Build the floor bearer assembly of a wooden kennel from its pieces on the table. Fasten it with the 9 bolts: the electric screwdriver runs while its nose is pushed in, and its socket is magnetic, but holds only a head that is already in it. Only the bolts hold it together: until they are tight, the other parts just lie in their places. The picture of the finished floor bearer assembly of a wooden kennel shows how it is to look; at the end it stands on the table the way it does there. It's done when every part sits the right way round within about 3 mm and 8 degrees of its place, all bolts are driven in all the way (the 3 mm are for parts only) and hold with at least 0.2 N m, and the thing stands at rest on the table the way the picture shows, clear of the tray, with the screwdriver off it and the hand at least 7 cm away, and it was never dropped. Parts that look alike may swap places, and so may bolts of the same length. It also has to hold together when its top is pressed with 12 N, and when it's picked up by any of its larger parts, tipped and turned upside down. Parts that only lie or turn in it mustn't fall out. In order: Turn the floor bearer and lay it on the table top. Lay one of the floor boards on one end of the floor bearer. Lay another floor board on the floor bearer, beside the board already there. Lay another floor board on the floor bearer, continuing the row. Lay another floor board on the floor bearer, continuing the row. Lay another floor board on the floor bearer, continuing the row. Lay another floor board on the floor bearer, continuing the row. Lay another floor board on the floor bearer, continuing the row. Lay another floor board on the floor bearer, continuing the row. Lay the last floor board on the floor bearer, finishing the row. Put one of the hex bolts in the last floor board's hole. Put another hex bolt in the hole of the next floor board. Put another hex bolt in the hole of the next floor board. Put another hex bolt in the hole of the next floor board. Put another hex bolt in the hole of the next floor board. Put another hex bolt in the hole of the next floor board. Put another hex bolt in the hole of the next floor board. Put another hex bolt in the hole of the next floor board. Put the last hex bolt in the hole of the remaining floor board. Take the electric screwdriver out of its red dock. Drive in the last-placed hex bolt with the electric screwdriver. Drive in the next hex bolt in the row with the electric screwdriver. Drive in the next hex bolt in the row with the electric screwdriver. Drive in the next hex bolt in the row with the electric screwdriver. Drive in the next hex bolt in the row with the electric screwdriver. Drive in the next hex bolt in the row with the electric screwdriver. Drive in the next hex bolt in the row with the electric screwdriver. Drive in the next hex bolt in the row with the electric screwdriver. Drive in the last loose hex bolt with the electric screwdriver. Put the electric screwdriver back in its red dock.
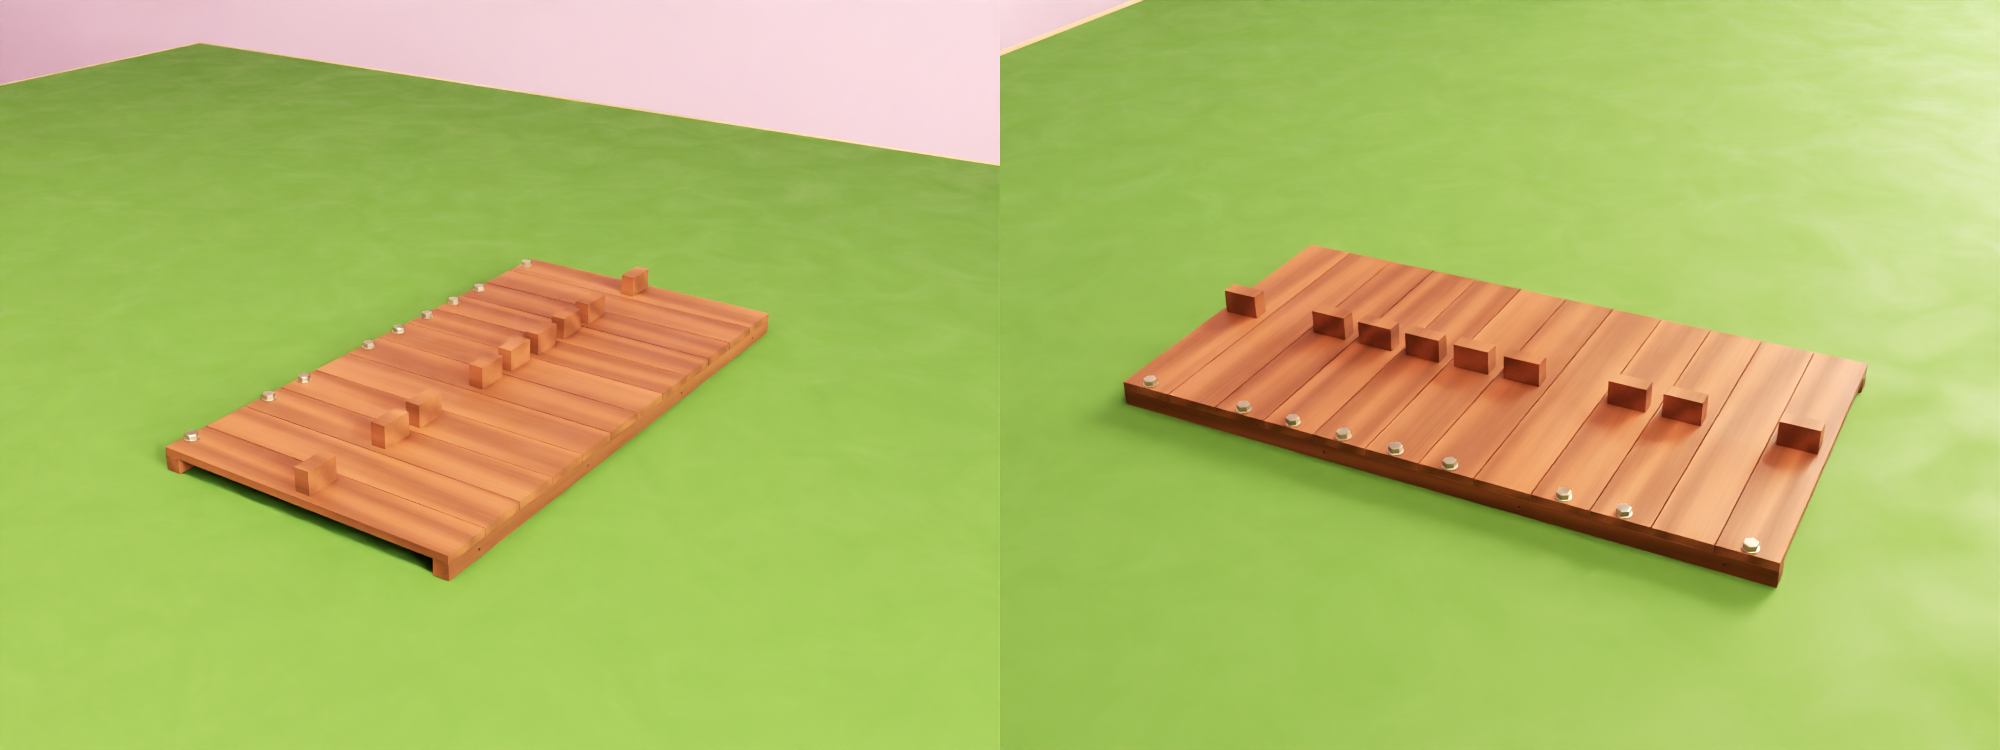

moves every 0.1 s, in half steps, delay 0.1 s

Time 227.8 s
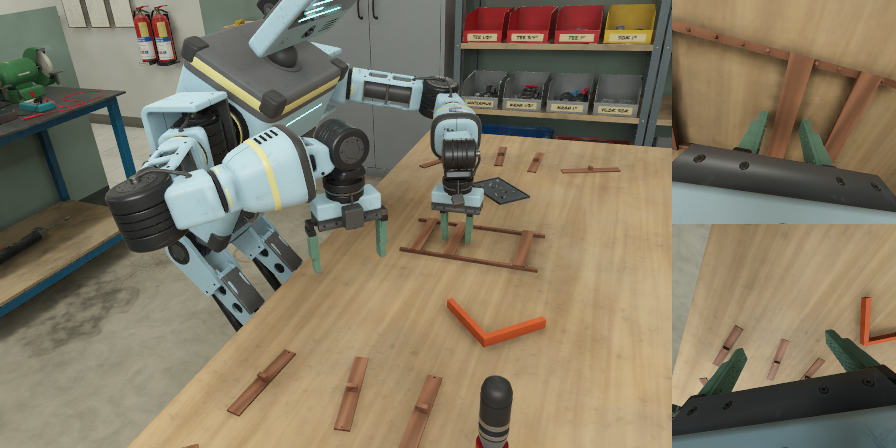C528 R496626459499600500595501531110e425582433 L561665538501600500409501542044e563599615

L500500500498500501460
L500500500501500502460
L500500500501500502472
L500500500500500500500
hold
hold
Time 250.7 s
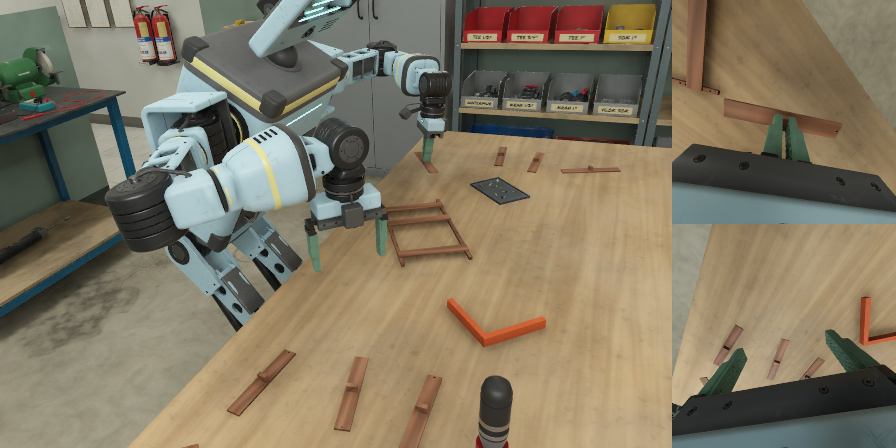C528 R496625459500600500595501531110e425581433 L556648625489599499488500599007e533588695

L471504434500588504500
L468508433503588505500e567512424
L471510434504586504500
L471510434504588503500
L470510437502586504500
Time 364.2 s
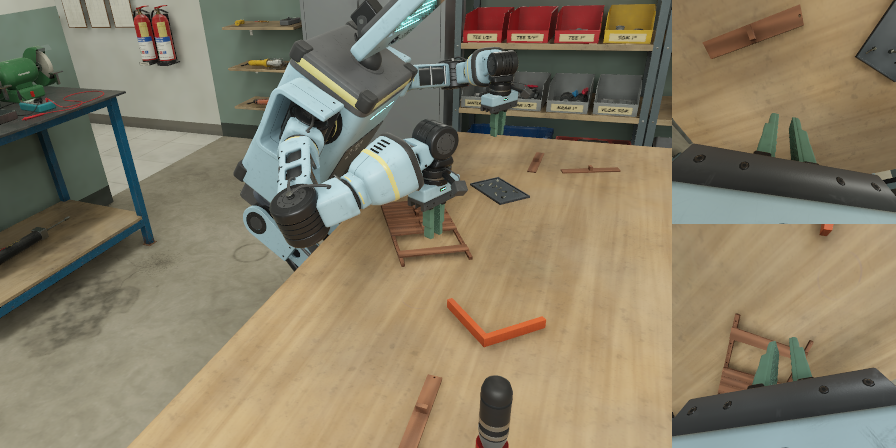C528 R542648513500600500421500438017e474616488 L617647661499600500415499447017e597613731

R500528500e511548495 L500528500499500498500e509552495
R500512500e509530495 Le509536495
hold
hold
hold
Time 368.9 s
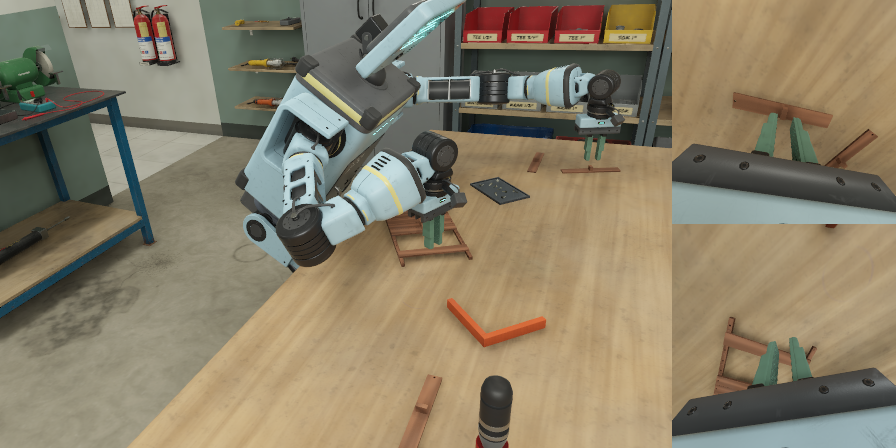C528 R542653513500600500421500438017e476626487 L678657627499600500400499509020e615611670

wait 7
L500506500
L500518500499502498500
L500528500
L501528502500502500500
L500522500
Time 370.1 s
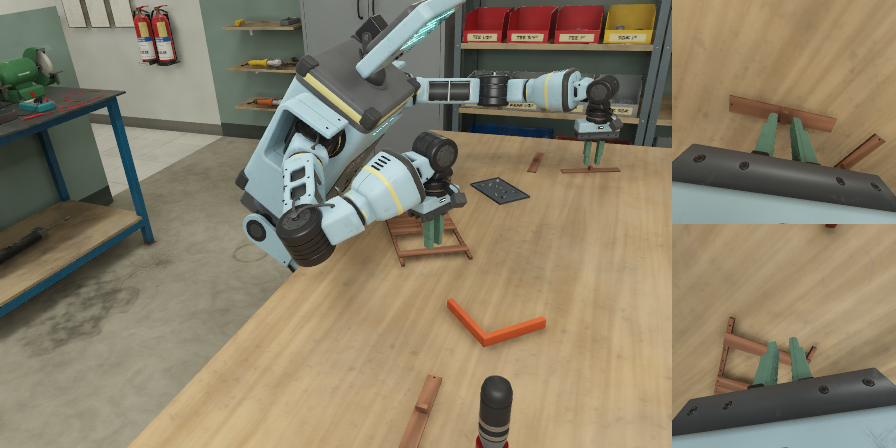C528 R542653513500600500421500438017e476626487 L678661627500600500401500510020e615613671

L500520500
L500516500
hold
L500500500
L500498500500500500480
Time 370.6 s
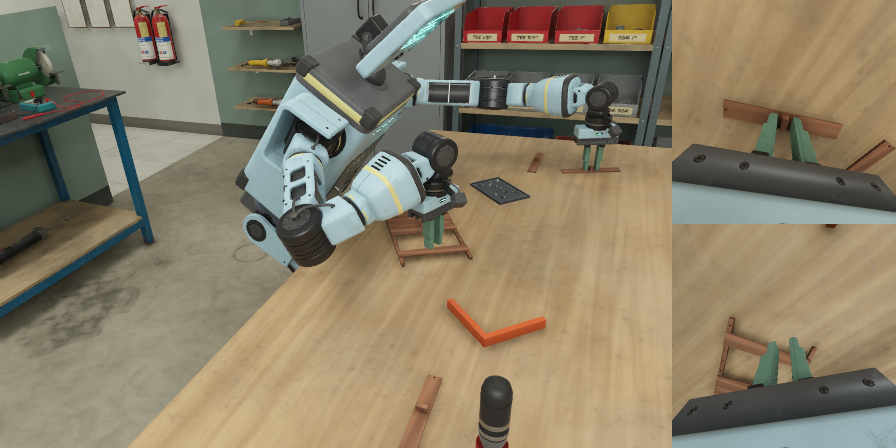C528 R542653513500600500421500438017e476626487 L678665627500600500401500511020e615616671

hold
L500500500
hold
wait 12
L500490500
L500472500
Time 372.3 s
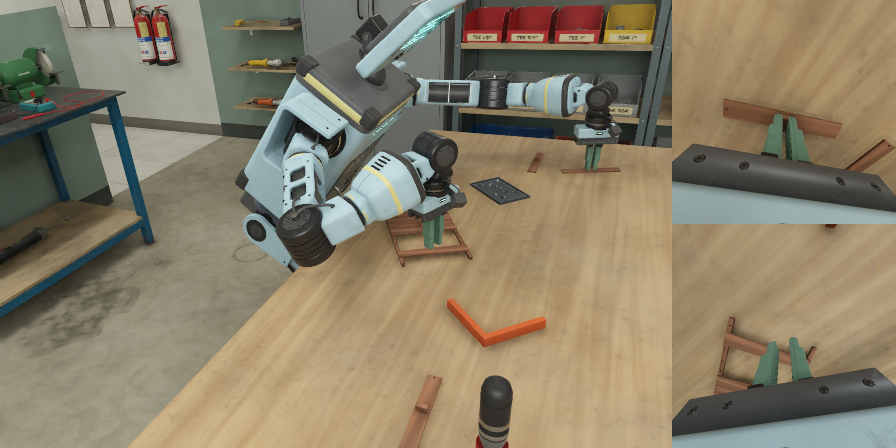C528 R542653513500600500421500438017e476626487 L678665627500600500401500511007e615616671

L499450498
L499438498e500462496
L500442500
L501458502
L500476500
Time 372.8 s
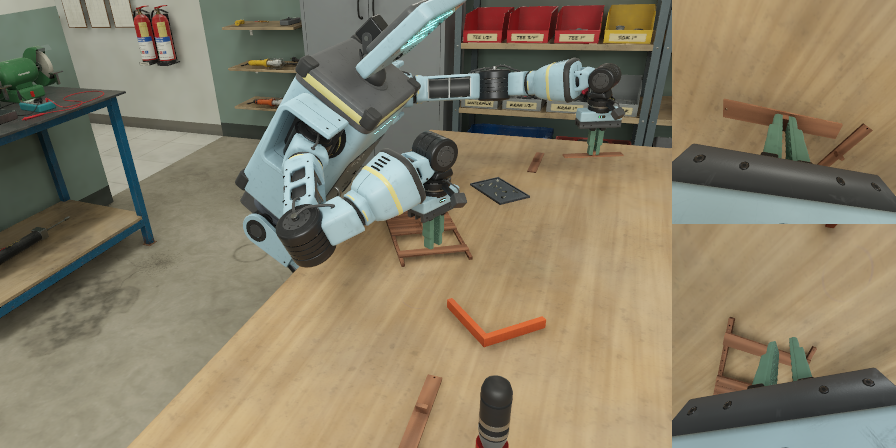C528 R542653513500600500421500438017e476627487 L678652627500600500401500511007e615609670

hold
hold
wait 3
B500499500
B500496500
B500492500
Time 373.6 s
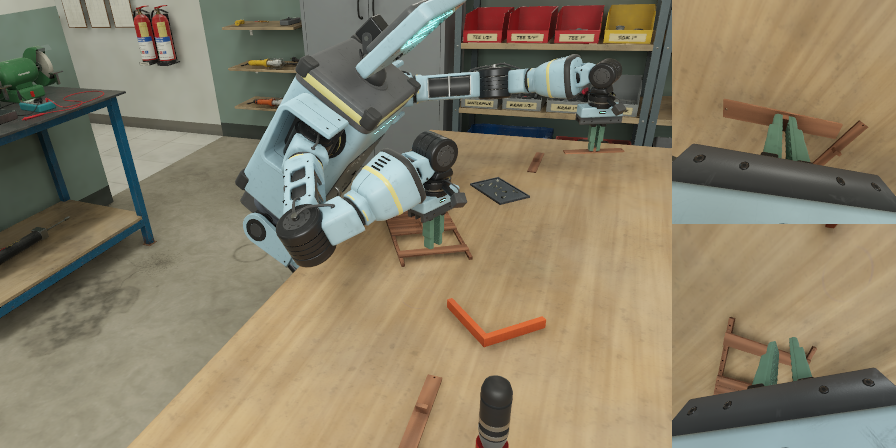C528 R542652513500600500421500438017e476627487 L678650627500600500401500511007e615607669

B500488500
B500484500
B500479500
B500475500
B500472500
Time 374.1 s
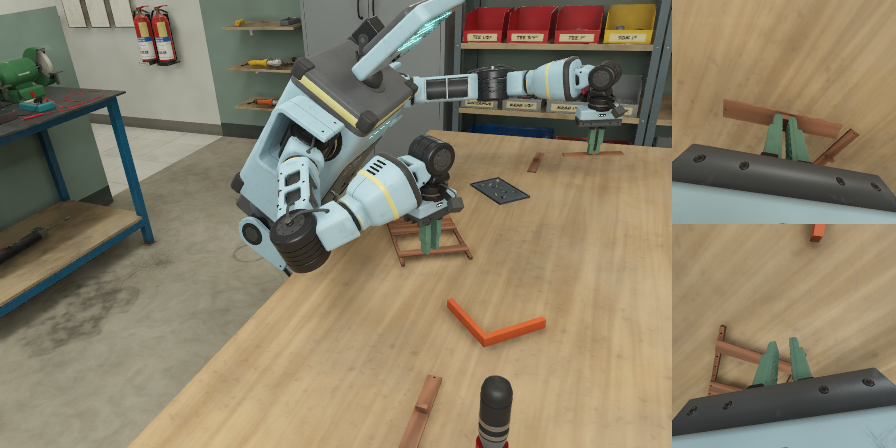C528 R539652507500600500421500438017e473627481 L675650620500600500401500511007e612607663

B500470500
B500467500
B500465500
B500464500
B501462500
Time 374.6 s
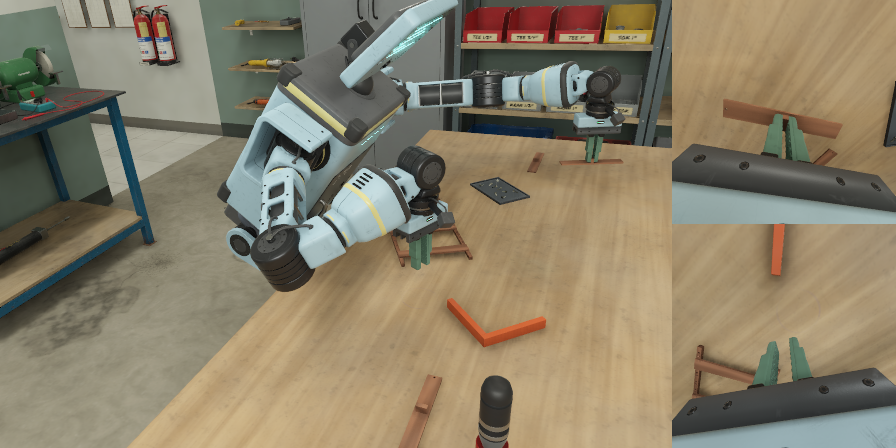C528 R531653492500600500421500438017e465627466 L667650605500600500401500511007e605607648

B501462500
B500462500
B500462500
B500463500
B500465500
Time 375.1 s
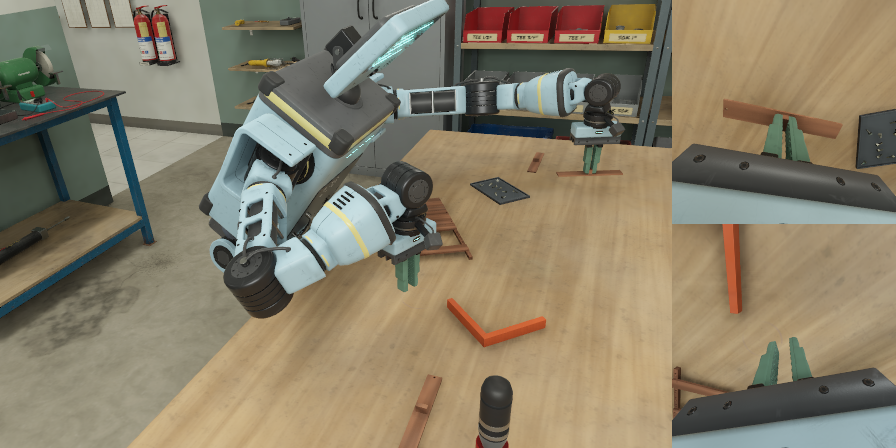C528 R522653474500600500421500438017e456627448 L658650587500600500401500511007e595607630

B500467500
B500470500
B500472500
B500475500
B500480500
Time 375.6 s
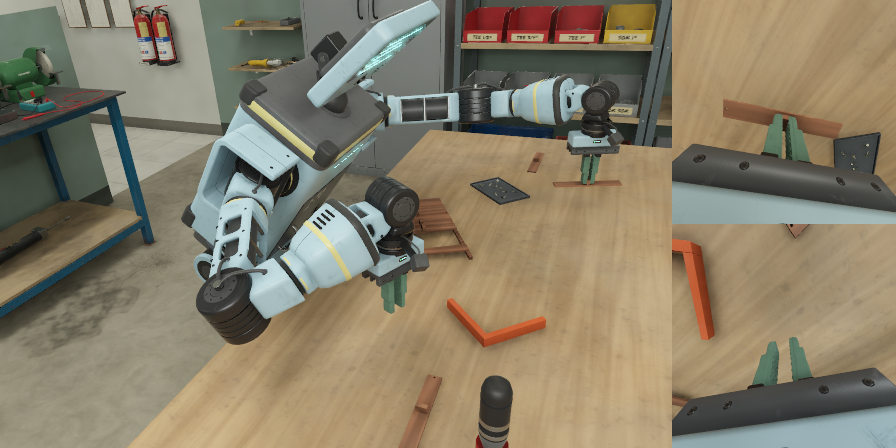C528 R514653458500600500421500438017e448627432 L650650571500600500401500511007e588607614

B500484500
B500488500
B500492500
B500496500
hold
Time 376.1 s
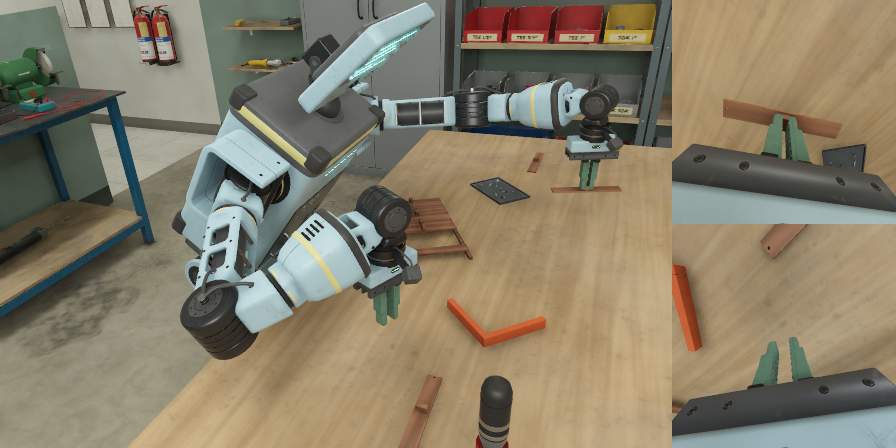C528 R511653451500600500421500438017e445627425 L647650564500600500401500511007e584607607

hold
hold
hold
hold
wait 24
L485498497
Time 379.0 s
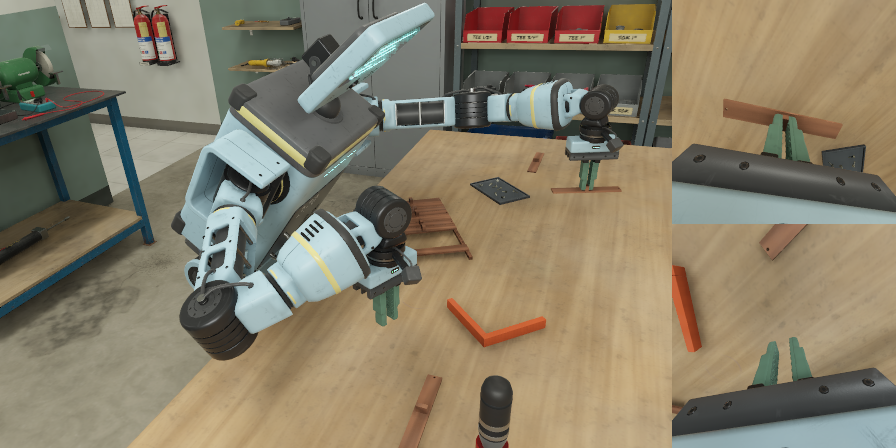C528 R511653451500600500421500438017e444627425 L647650564500600500401500511007e584607607

L465496493498498501500
L444494491496496500500
L424492487494496501500
L407490485495496503500
L400490484495496503500
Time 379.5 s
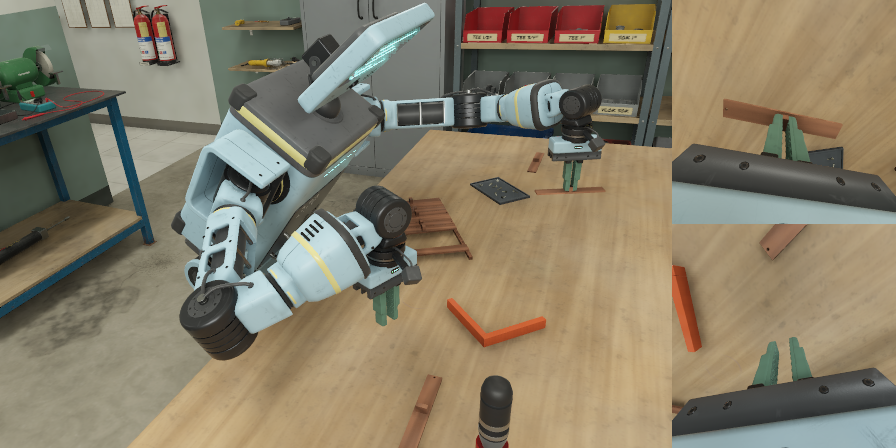C528 R511653451500600500421500438017e444627425 L633648561501600497400501508007e585611619

L399492482495496503500e496512545
L398492480495496503500
L398494480495496503500e496492531
L401496481495494503500
L399498482495494503500
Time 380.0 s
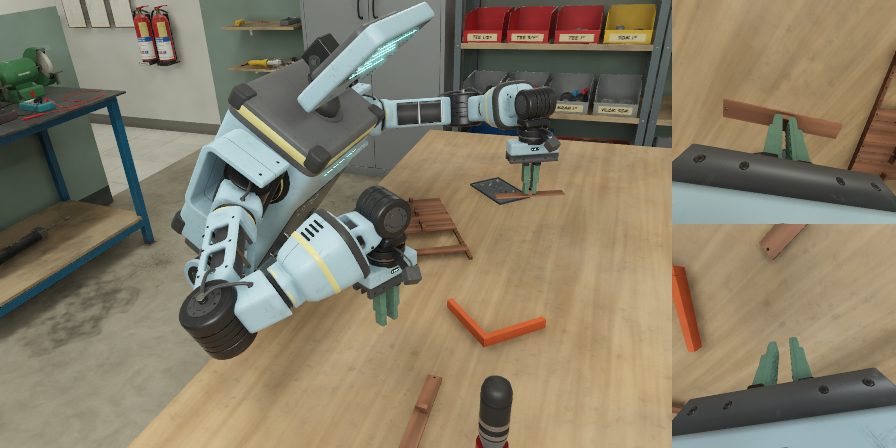C528 R511653451500600500421500438017e444626425 L609646557501600493400501505007e584614630

L398502480495496503500e498506510
L398502480494496501500
L398504480494496501500
L398508480494494501500
L400514479495494503500
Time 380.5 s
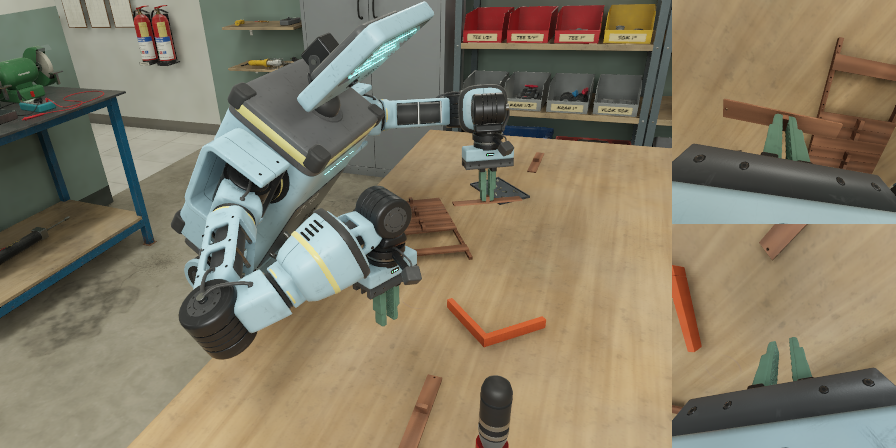C528 R511653451500600500421500438017e444626425 L579647551501599487400501499007e583615632

L400516479495496503500
L400516479494496501500e504504464
L405514481496496500500
L410514483496496500500
L430520486
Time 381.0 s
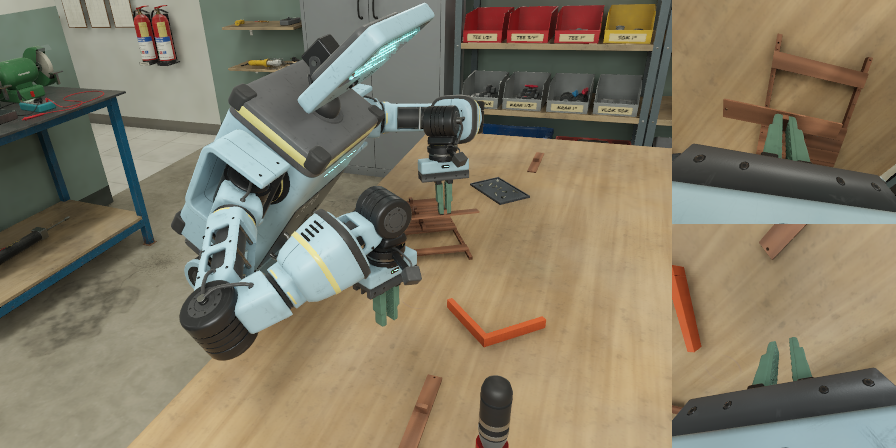C528 R511653451500600500421500438017e444627425 L553651546502598482400501495007e584617624

L453530490496498502500
L473532496
L490530498
L497520499
L500510500
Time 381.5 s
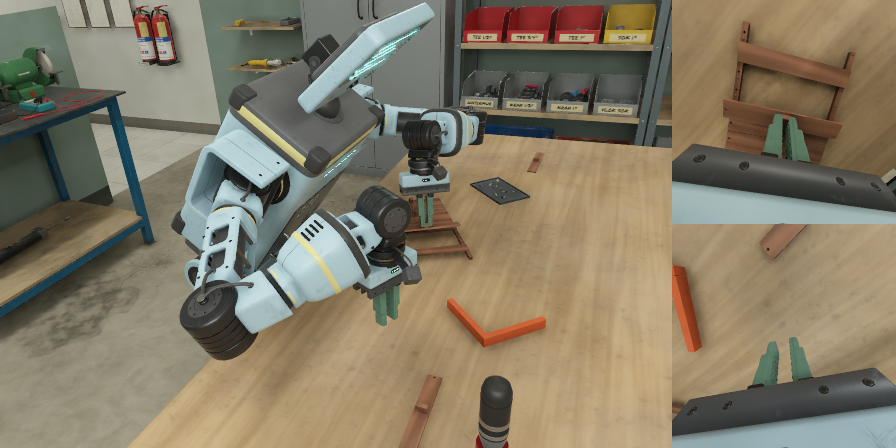C528 R511653451500600500421500438017e445627425 L543658544501598480400500493007e584622618

hold
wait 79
L500502500
L500510500
L501516502497502499500
L501514502
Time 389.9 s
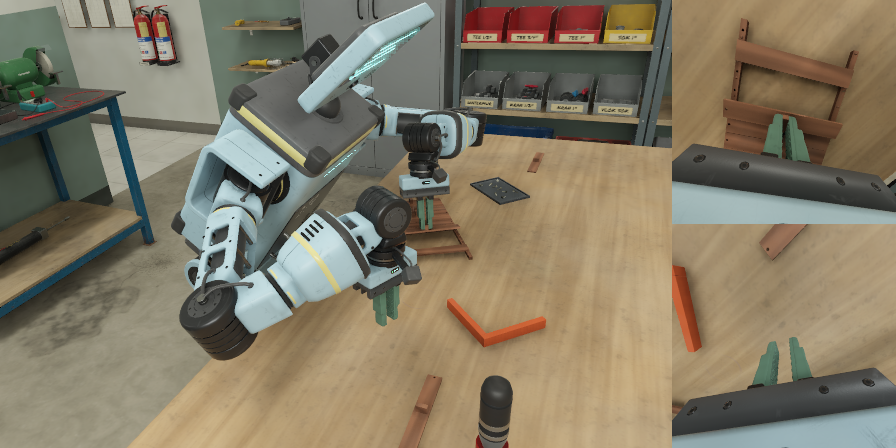C528 R511653451500600500421500438017e444627425 L544659544502598480400500493007e584623618

L498510501
L498504501
L499502503503500501500
L502500504504500500500
L501500502511500499500
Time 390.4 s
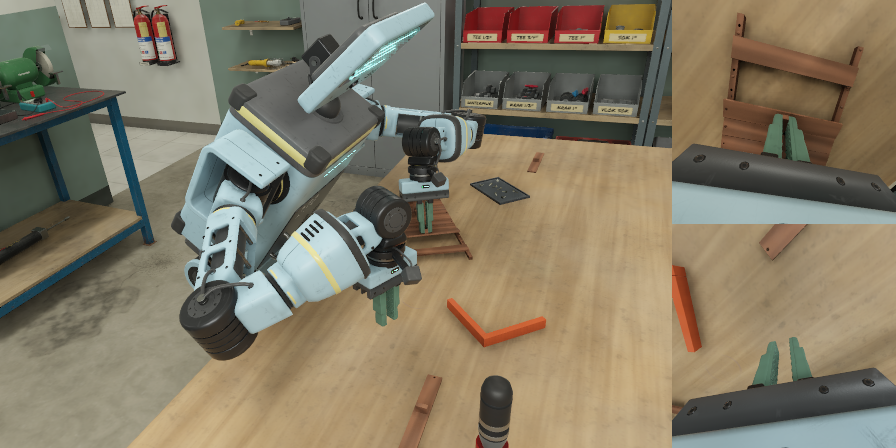C528 R511653451500600500421500438017e444627425 L543662545502598480400500494007e583625619

L500502500518500500500
L500504500521500503500
L500504500521500503500e502478468
L498504501518500500500
L498506501511500499500e503478483
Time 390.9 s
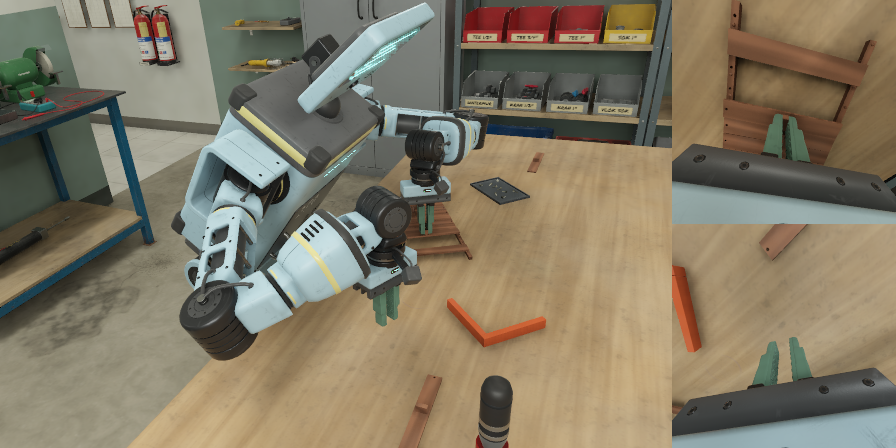C528 R511653451500600500421500438017e444627425 L544662545500600493400500494007e584622612

L500508500
L500506500503500501500
L500506500
hold
hold
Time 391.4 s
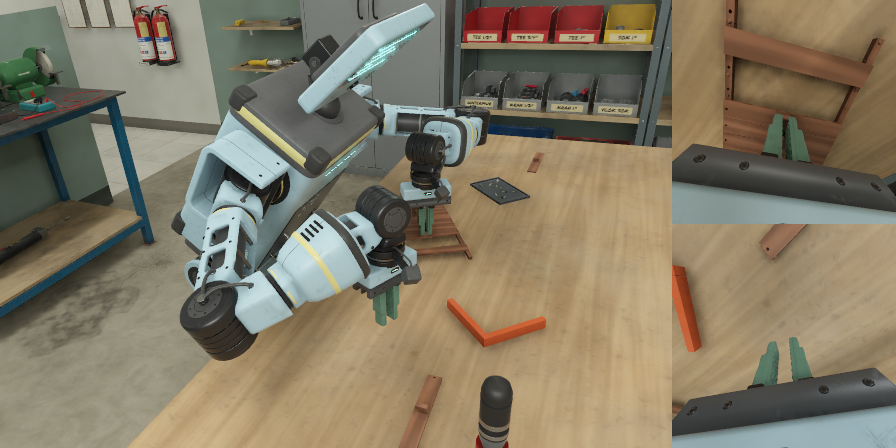C528 R511652451500600500421500438017e445627425 L543663545501600500400501494007e584619610

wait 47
L500506500500500500514
L500506500500500500510
hold
hold
L500496500
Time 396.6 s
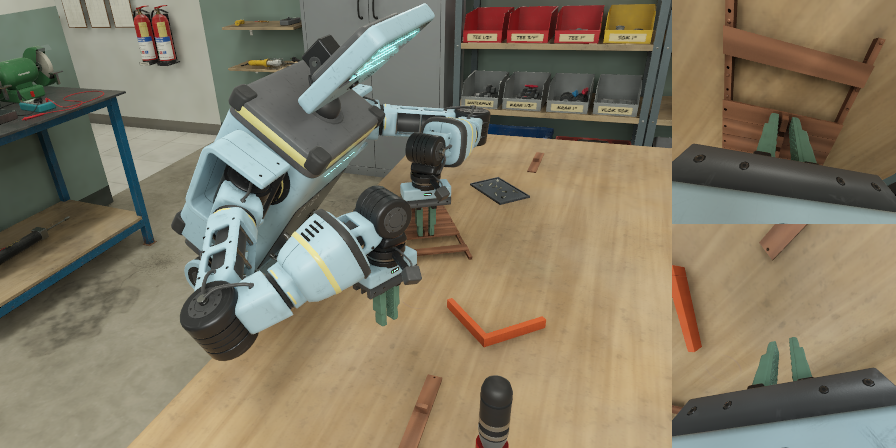C528 R511653451500600500421500438017e445627425 L543663545500600500400500494017e584619610

L500480500e502480499
L505458504500498500500
L518440518500494500500
L535440534500490500504e505454549
L555458555500486500500
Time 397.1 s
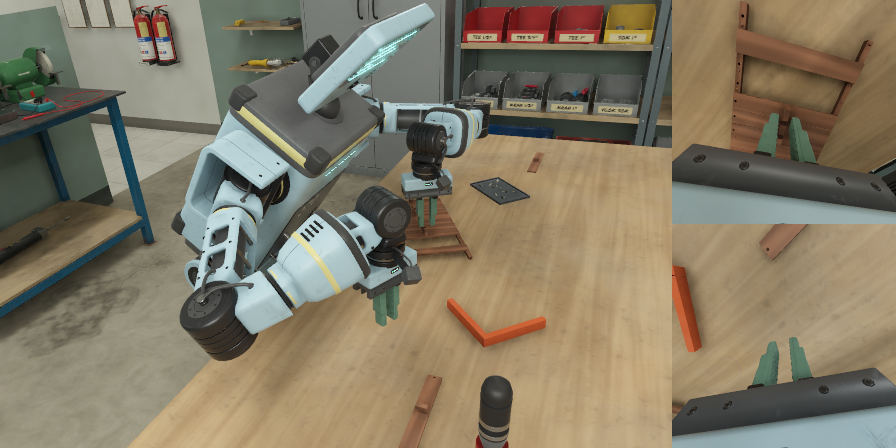C528 R511653451500600500421500438017e445627425 L545656546500600500400500492017e584614611

L568478568500482500497
L574490575500480500500
L572492576500478500500
L572490576502478499500e478494599
L574490575502478499500
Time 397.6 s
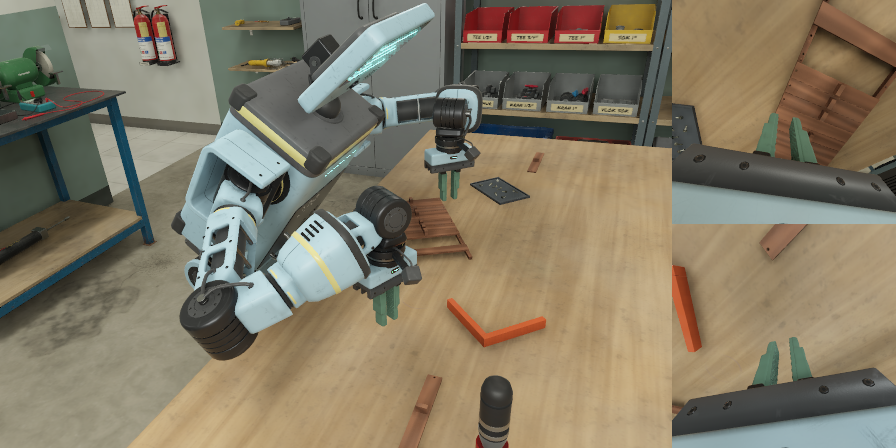C528 R511653451500600500421500438017e444627425 L560649562500600500403500478018e583610637

L573492573500480500500
L574494575500480500505
L575494576502478499500
L574496575502478499497e466494560
L576496574500478500500
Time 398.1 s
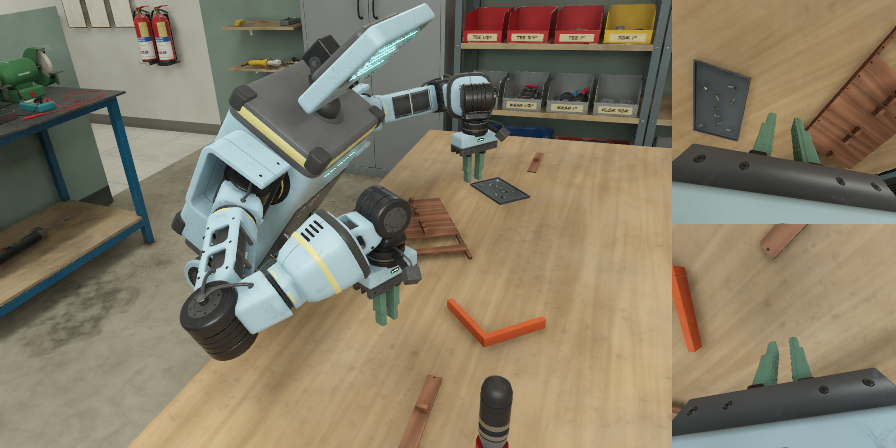C528 R511652451500600500421500438017e445627425 L582647584500600500410500457023e574610659

L576496574500480500500
L574498575502480499500
L572498576502478499500
L571502574500478500500
L573506573499480498500
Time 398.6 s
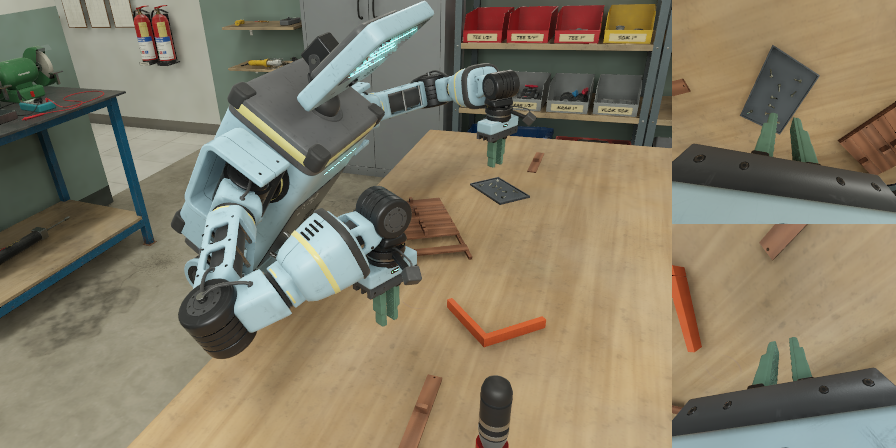C528 R511653451500600500421500438017e444626425 L602646604500600500420500440020e567609670

L576508574501480497500
L574508575502478499500
L574508575502478499500
L576510574500478500500e504496495
L575510572499480498500
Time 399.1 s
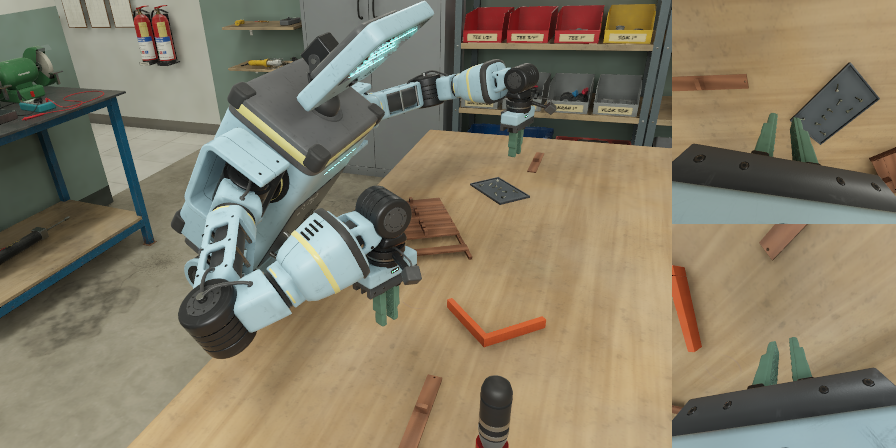C528 R511653451500600500421500438017e444626425 L622648625499600500433500425020e565610673

L575510572501480497500
L572510571501480497500
L566512568502480499500
L555520555502484499500
L541526537501488497500
